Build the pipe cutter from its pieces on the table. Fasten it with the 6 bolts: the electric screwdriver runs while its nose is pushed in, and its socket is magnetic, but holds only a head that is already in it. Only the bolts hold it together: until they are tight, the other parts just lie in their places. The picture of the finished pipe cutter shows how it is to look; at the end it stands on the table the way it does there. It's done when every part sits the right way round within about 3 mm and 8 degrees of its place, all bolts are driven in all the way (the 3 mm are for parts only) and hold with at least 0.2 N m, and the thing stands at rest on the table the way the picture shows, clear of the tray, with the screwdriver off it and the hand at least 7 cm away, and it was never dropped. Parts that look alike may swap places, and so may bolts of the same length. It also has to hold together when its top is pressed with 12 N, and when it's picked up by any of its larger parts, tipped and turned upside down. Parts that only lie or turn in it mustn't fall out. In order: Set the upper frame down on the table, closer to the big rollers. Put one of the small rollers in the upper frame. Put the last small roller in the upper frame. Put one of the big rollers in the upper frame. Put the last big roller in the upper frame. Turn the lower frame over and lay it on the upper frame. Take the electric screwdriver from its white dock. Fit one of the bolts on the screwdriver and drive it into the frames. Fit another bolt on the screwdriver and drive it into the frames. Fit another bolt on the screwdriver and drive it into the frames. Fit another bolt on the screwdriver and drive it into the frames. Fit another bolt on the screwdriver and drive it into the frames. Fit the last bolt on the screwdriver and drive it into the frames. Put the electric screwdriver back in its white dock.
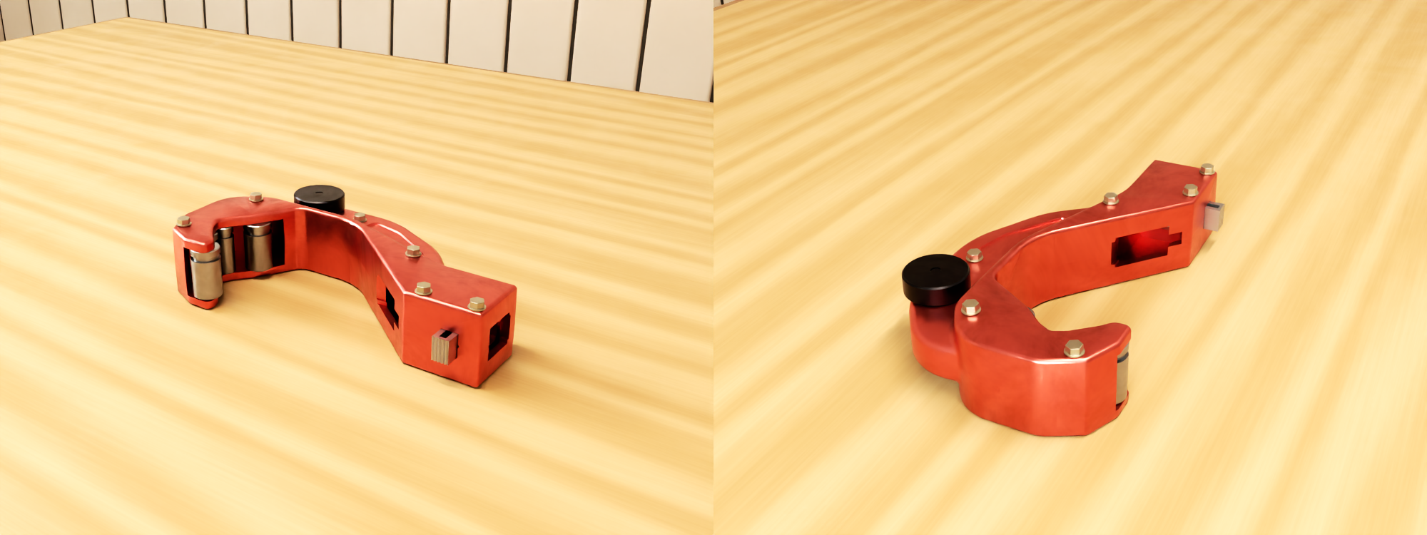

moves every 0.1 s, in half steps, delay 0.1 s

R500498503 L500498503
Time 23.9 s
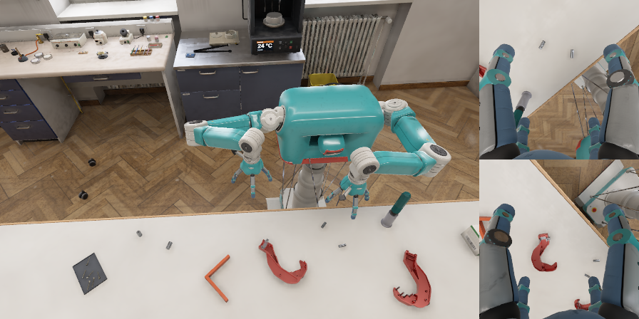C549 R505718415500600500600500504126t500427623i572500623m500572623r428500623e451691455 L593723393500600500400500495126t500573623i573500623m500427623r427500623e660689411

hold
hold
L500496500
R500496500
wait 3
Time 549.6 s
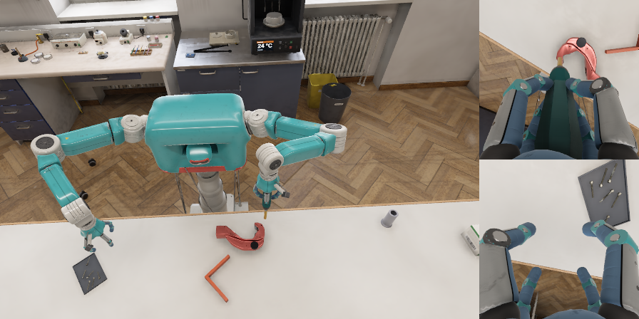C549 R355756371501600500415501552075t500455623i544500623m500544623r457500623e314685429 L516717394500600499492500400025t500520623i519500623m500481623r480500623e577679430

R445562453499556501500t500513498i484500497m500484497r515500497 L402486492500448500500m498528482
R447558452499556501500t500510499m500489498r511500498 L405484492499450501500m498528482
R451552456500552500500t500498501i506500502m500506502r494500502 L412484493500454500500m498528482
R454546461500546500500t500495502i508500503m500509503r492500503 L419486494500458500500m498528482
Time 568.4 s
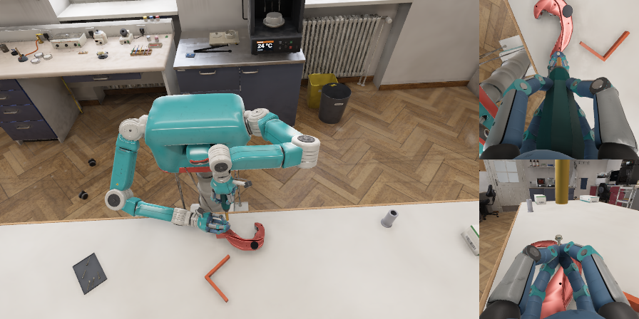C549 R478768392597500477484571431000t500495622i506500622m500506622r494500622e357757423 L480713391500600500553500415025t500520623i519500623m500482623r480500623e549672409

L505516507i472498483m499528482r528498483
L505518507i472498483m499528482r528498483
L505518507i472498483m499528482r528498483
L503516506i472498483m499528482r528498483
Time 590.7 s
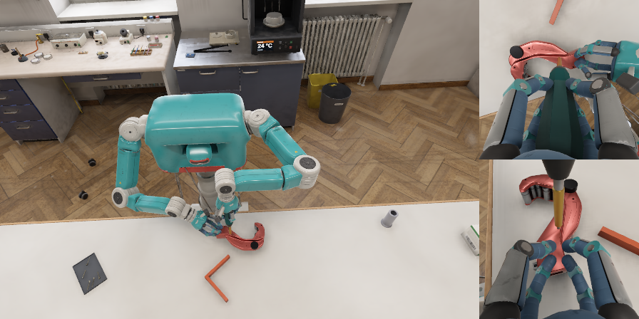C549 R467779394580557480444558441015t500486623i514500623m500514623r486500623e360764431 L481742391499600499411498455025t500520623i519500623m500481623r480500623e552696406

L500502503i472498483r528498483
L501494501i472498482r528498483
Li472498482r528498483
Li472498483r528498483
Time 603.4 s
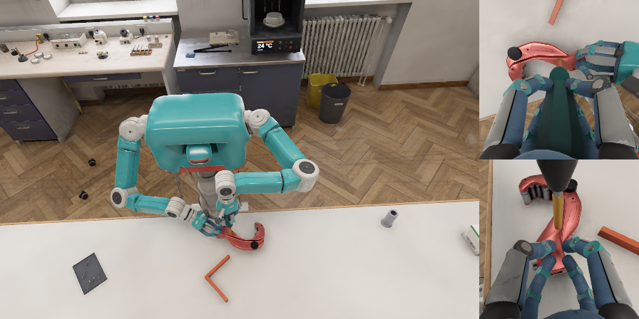C549 R467779394580557480444558441016t500486623i514500623m500515623r485500623e359763430 L481745391499600498411498455025t500520622i519500623m500481623r480500623e552702406

Li472497483r528497483
Li472497483r528497483
Li472497483r528497483
Li472497483r528497483
Li472497483r528497483
Rr484500504 Li472497483r528497483
Li472497483r528497483
Li472497483r528497483
Li472496483r528497483
Li472496483r528496483
Li472496483r528496483
Li472496482r528496483
Li472496482r528496483
Li472496483r528496483
Li472496483r528496483
Rr485500504 Li472496483r528496483
Li472496483r528496483
Li472496483r528496483
Li472496483r528496483
Li472496483r528496483
Li472496483r528496483
Li472496483r528496483
Li472496483r528496483
Li472496483r528496483
Li472496483r528496483
Li472496483r528496483
Rr486500505 L501500501i472496483r528496483
L501490501i472496483r528496483
L501482501i472496483r528496483
L501478501i472496483m501527483r528496483
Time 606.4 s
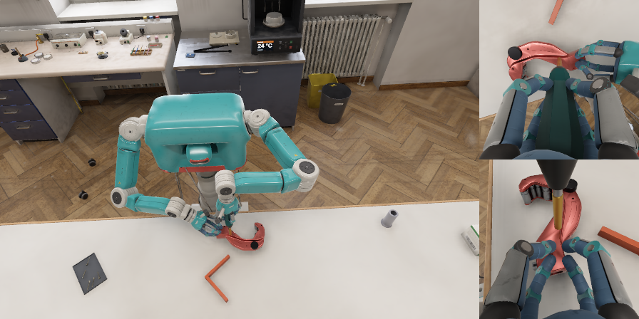C549 R467779394580557480444558441016t500486623i514500623m500515623r485500624e359763430 L481744391499600499411498455025t500520622i519500623m500481623r480500623e552701406

Rr485500504 L500464500i472496483m501528483r528496483
L499454501i472496483m501528483r528496483
R501500501 L499444501i472496483r528496483e497458500
R501488501e503500497 L499432501i472496483r528496483e499436501
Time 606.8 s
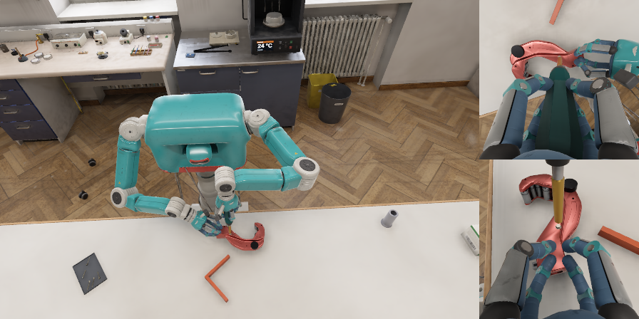C549 R467779394580557480444558441016t500486623i514500623m500515623r486500624e359763430 L481739391499600499411498455025t500520622i519500623m500481623r480500623e551698406

R500470503 L501426501i472496483r528496483
R493454502r492500501 L507426501i472496483r528496483e502440510
R477446493503502503500t500498500i502500500m500501500r500500499 L524426497500494500500i472496482m501528482r528496483e518434522
R450468490513508506500r509500497 L551444500500480500500i472496482m501528482r528496483
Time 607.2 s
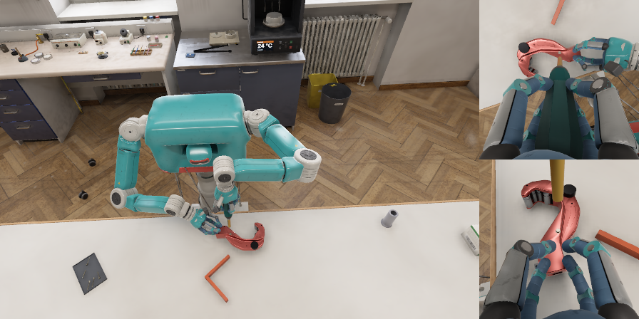C549 R467774394580557480444558441016t500486623i514500623m500515623r473500627e359762428 L482724390499600499411498455025t500520622i519500623m500481623r480500623e551685407

R428484481520514510500t500497500i503500500m500502500r509500497 L572460498499468499500i472496482m501528482r528496483
R418494474522516512500m500502500r507500497 L585472496499464499500i472496483r528496483
R412498472520516513500t500497500i503500500m500503500r502500498 L589478494499464499500i472496482m501528482r528496483
R412502472522516515500 L583480495499466499500i472496482m501528482r528496483
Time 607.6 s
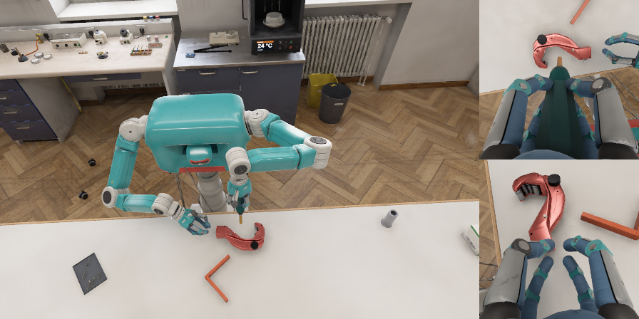C549 R453770389574565481435561454020t500483623i517500623m500516623r481500624e350758426 L496716389500600498421498438025t500520622i519500623m500481623r480500623e562679415

R414502473522516515500t500497500i503500500m500503500r498500500 L569484495500472500500i472496482m501528482r528496483
R411502476520518513500 L551488498500480500500i472496482m501528482r528496483
R408504476519518515500t500497500i503500500m500503500r497500500 L531490499499488499500i472496482m501528482r528496483
R407504478519518515500 Li472496482m501528482r528496483
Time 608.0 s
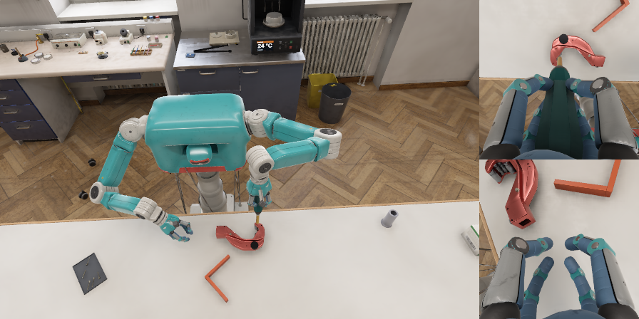C549 R433771383564575484424559473026t500480623i519500623m500519623r481500623e339751427 L511714388500600498436498423025t500520622i519500623m500481623r480500623e572678424

R408502476518518513500t500498500i503500500m500503500r497500500 L501494501i472496482m501528482r528496483
R410502475518520513500 L500494503i472496482m501528482r528496483
R410502475516520515500t500498500i503500500m500503500r497500500 Li472496482m501528482r528496483
R410502475516520515500t500498500e472474510 Li472496482m501528482r528496483
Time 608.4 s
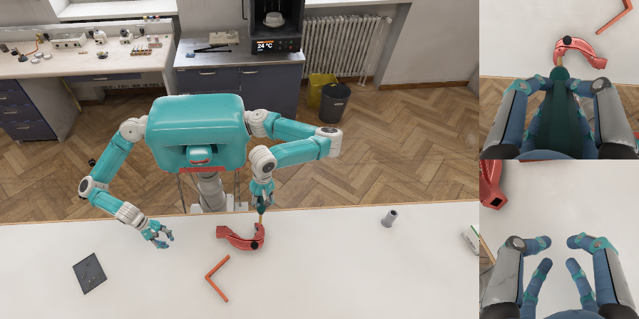C549 R413773378554583486416554492031t500478623i522500623m500522623r478500623e329745429 L513713388501600497438498422025t500520622i519500623m500481623r480500623e572678425

R410504475516522515500t500497500i503500500m500503500r497500500 Li472496482m501528482r528496483
R410502475515522516500 Li472496482m501528482r528496483
R411500476515522516500t500497500i503500500m500503500r497500500 Li472496482m501528482r528496483
R412498474513522515500 Li472496482m501528482r528496483
